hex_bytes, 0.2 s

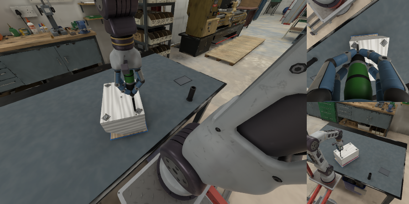R -86 253 321, -2 100 1, -98 -1 -19, 4, tips 19 -10 145, 18 11 145, -18 12 145, -18 -12 145. Base. Camera 570, 0 72 70, 100 0 0

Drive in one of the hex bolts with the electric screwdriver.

83A7FD806800800800FFF800800800800800800800800800800800800800800800
